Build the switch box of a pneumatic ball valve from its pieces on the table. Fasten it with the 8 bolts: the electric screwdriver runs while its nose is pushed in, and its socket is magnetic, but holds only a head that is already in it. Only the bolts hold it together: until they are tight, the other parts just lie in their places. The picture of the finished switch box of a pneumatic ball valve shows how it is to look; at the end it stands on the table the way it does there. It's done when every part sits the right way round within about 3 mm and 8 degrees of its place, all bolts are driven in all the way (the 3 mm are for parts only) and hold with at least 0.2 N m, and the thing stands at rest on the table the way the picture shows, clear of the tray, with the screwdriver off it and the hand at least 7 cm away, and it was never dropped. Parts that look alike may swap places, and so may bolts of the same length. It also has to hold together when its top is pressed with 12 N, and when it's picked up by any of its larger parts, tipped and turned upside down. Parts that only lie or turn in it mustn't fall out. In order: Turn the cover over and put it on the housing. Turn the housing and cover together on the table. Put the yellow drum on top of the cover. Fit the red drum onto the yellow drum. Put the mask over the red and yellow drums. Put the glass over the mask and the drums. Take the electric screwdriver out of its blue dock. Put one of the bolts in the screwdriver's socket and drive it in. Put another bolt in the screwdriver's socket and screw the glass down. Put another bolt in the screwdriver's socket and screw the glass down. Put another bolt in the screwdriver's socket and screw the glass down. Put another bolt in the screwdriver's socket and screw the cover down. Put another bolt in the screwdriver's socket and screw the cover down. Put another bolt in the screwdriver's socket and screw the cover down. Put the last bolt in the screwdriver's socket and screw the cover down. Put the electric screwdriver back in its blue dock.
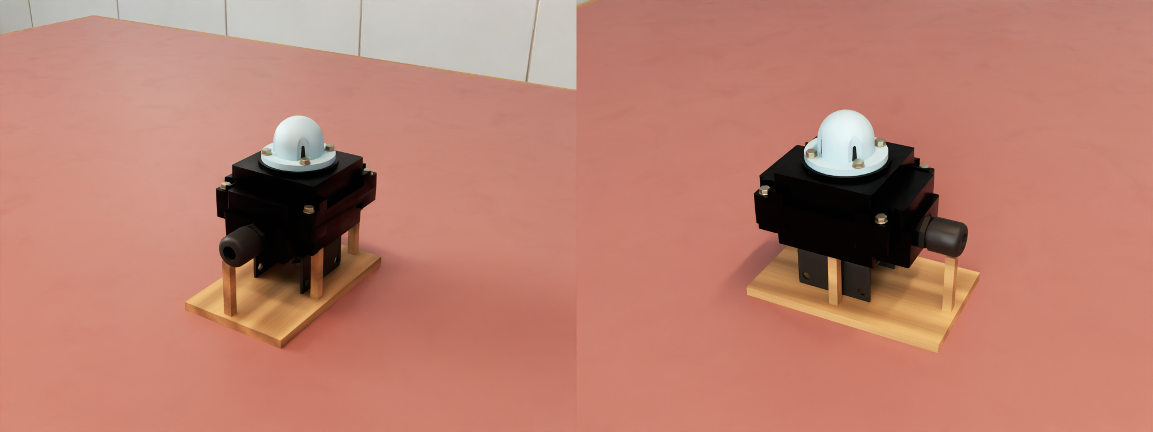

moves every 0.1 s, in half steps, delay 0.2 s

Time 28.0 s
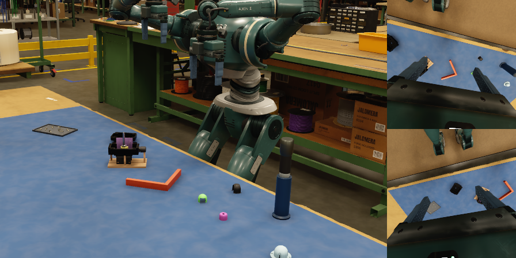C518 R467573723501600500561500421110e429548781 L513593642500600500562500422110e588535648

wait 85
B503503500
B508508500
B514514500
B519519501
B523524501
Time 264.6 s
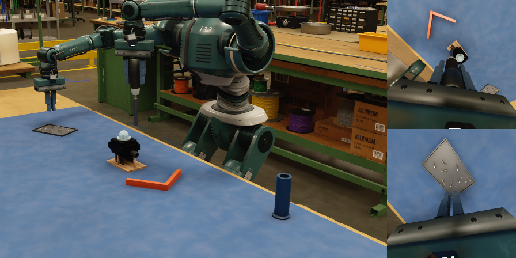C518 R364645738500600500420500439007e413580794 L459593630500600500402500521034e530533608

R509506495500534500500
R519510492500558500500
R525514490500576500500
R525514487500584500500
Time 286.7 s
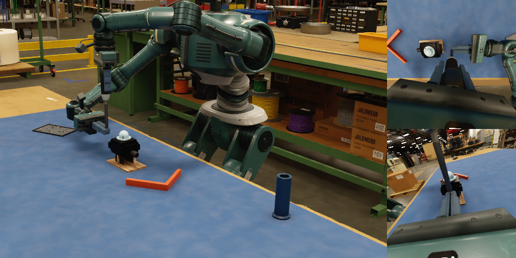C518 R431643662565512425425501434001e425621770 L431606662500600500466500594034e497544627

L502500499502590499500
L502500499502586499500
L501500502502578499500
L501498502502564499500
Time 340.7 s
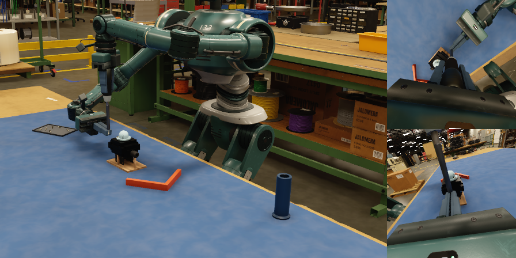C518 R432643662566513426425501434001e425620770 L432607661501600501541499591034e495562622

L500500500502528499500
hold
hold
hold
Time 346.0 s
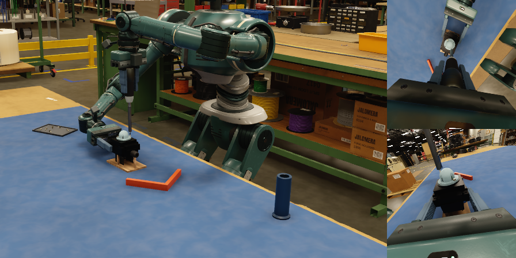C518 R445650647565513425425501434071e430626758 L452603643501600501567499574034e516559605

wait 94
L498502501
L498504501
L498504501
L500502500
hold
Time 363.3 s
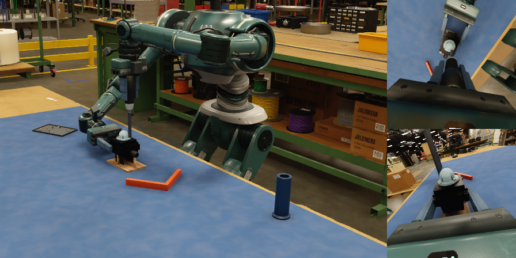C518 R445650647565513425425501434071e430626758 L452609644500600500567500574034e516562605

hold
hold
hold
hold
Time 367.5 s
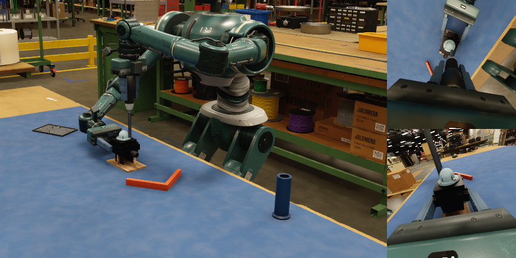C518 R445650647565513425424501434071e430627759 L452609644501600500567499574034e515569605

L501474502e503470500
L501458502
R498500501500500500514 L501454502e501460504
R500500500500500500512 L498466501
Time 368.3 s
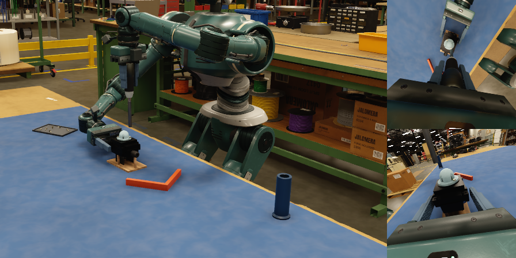C518 R445650647566513426425501434083e429627759 L452599644501600501567499574034e515560606

R492498512
R481494524
R467492535503500500500
R457494543507500496500
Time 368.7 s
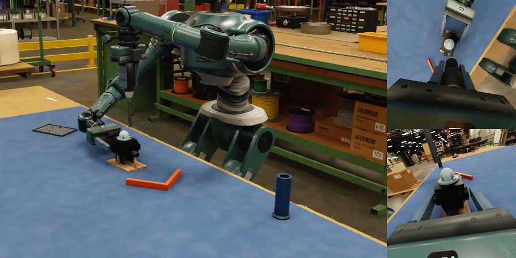C518 R444650649566513426425501434083e429627759 L452599644501600501567499574034e515559606

R452494549518502490500
R449496557536504484500
R448496563552508475460
R445498565566512470460
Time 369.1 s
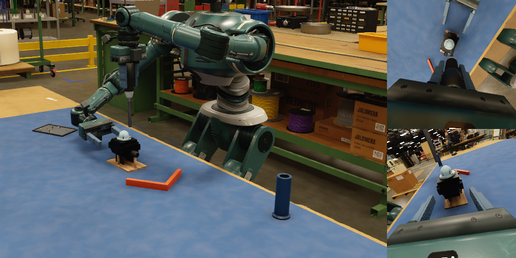C518 R435648658565517426424511435083e426623766 L452599644501600501567499574034e515559606

R445498563573518469460
R443498560574524471460
R441498561574528471460
R441500564574534471460
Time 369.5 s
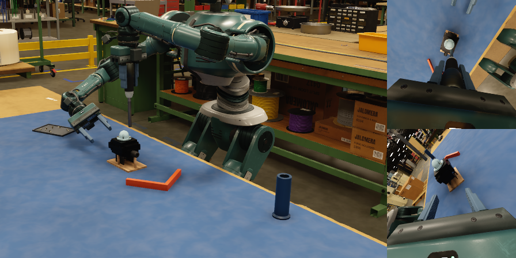C518 R423648672563538433425553460060e418611775 L452599644501600501567499574034e515559606

R444500564574540473462
R444500564572546475500
R444500564570552479500
R444502564567558481500
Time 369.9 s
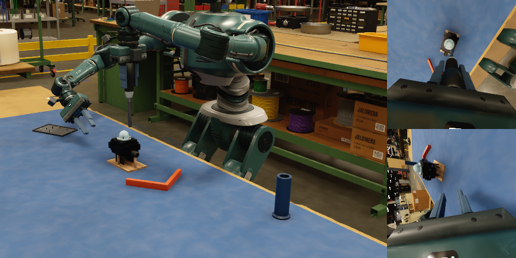C518 R411648685557559443436575515024e413599781 L452599644501600501567499574034e515559606

R444500564566562483500
R441502564563566485500
R442502562560570488500
R441502564556574490500
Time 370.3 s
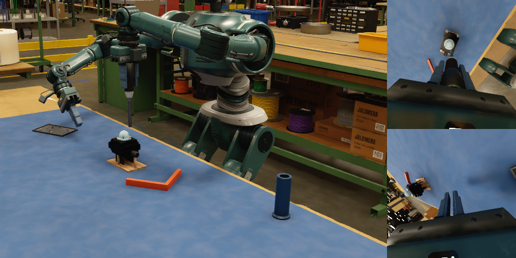C518 R399648699544578455466561572008e411589786 L452599644501600501567499574034e515559606

R438504566555578494500
R435506566552582497500
R435508566548586499500
R437508565544588503500e499478506
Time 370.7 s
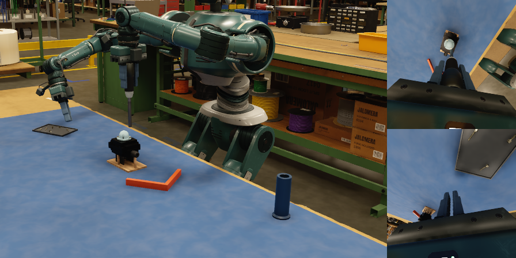C518 R386648713528591470517526595008e411583789 L452599644501600501567499574034e515559606

R440512562539590507500
R440520559534594511500
R449528552530586512500
R462534542524574511500
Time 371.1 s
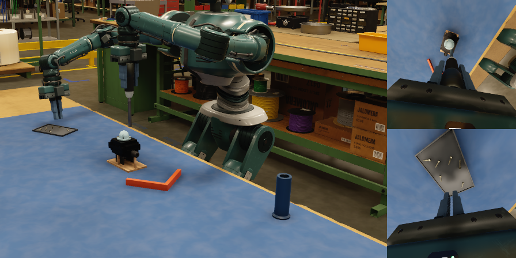C518 R373651726511598486573501569008e411579791 L452599644501600501567499574034e515559606

R477534529516554510500
R490528516508530506500
R497518505504512502500
hold
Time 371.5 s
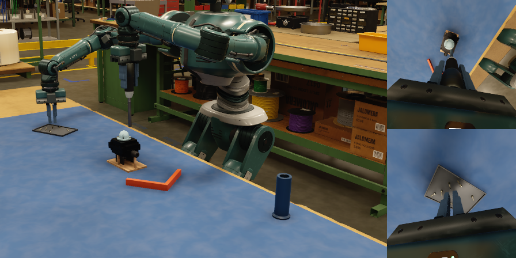C518 R365657734500600499596500528008e411579790 L452599644501600501567499574034e515559606

hold
hold
hold
hold
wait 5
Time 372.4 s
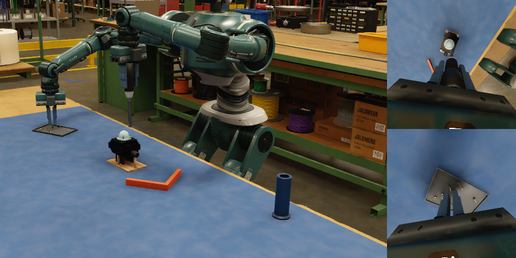C518 R365659734500600500597500525008e411580789 L452599644501600501567499574034e515559606

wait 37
R498500501
R500504503
R501510504500498500500
R499516506500496500500
R498518504
R500514500
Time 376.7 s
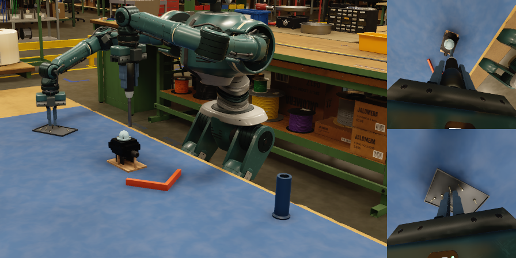C518 R365660735500600500597500526008e411581789 L452599644501600501567499574034e515559606

R501508502
R500504503
R500502503500500500503
R500500500500500500503
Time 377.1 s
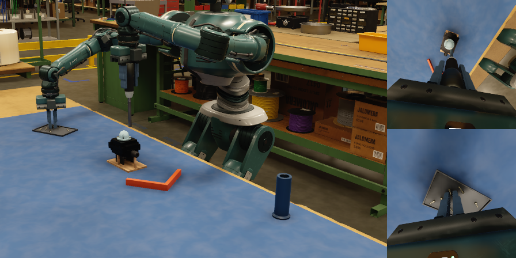C518 R365663735500600500596500527008e411582788 L452599644501600501567499574034e515559606

hold
R500500500500500500496
hold
R500500500
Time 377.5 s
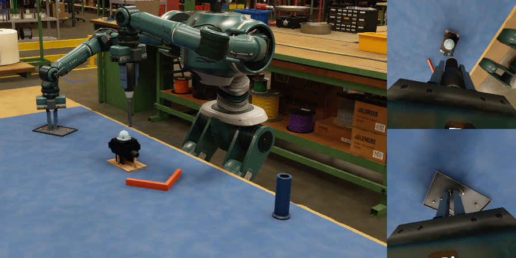C518 R365663735500600500596500527011e411582788 L452599644501600501567499574034e515559606

hold
hold
hold
R498500501
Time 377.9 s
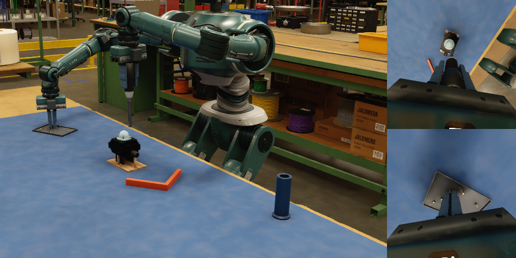C518 R365663735500600500596500527003e411582788 L452599644501600501567499574034e515559606

R500502503
R498502504
R498502504
R498502504
R500504503500500500495
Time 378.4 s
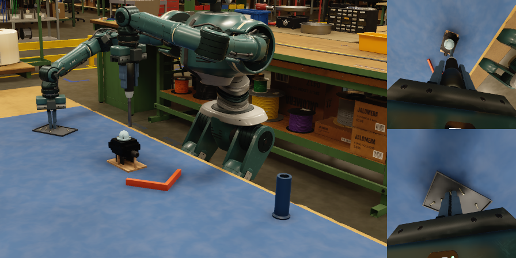C518 R365663736500600500596500527003e411582789 L452599644501600501567499574034e515559606

hold
R501502502 L500498500
R501498502
R503492500500498500500
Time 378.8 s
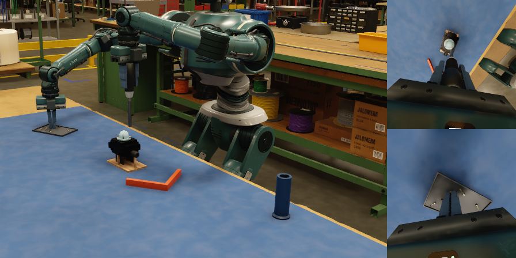C518 R365663736500600500596500527002e411582789 L452599644501600501567499574034e515559606

R506474492496486498500
R512458483492472496500
R524454470485448491500
R537460457477428488500
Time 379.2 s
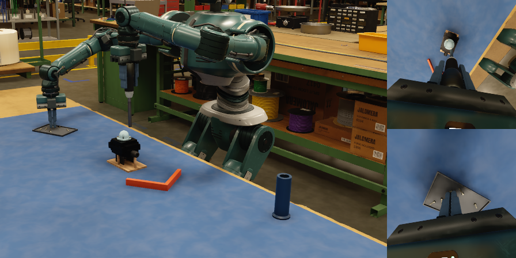C518 R365661736500600499595500531002e411581790 L452599644501600501567499574034e515559606

R548470445471414487500e499494498 L498498501500496500500
R555478437466410489500 L497498503500490500500
R557480433461410493500 L492498506500478500500
R559482434457410494500 L486498511498462501500
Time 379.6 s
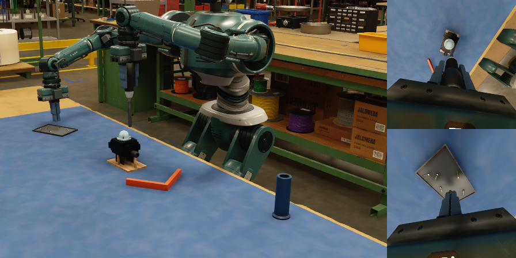C518 R373653727511598487570502571002e411579791 L452599644501600501566499575034e515559606

R559486436453414499500 L481494518498448501500
R559490436450418502500 L478492521500438500500
R562492437445420506500 L475494523500436500500
R562492437442424508500 L474496521500434500500
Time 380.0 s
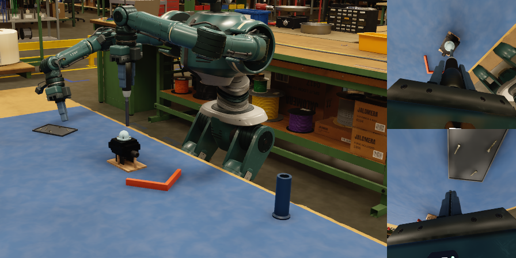C518 R385649713529591470514527595002e411582789 L449599646501600500545499589034e513558608

R560492438439428511500 L475494520500434500500
R559492439435432515500 L476492522500434500500
R557492440433438516500 L476494522498434501500
R559492439430442518500 L476496522498434501500
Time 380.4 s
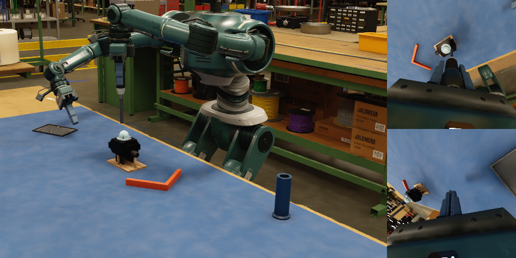C518 R398647700545578456462561569002e411588786 L444598650501600501498499600034e507556612

R558492438427448521500e506540482 L476498522500434500500
R558490438427454524500 L478500523501434502500e481488524
R556490439423460526500 L478500523500434500500
R556492442422464528500 L476500522500434500500
